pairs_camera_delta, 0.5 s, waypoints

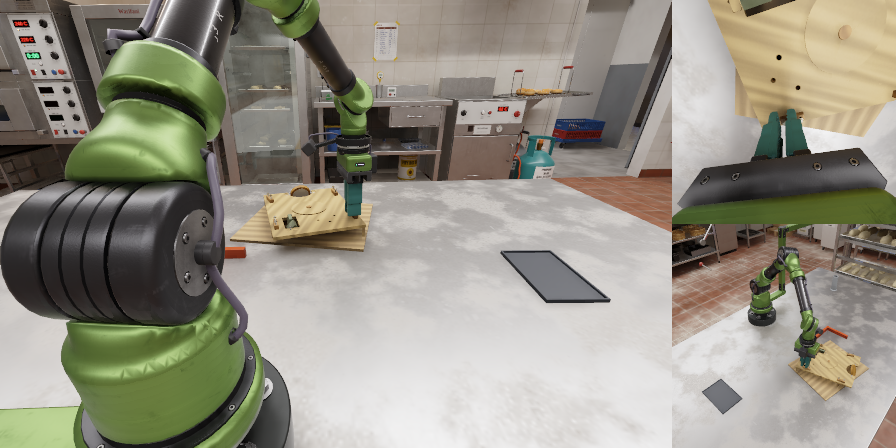R 36 -34 670, 2 90 43, -21 -42 88, 11. Camera 314, -1 -90 -43

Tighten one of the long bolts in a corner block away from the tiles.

position x=+3 y=+1 z=-4 rotation rx=-1.1 ry=-42.9 rz=-20.2
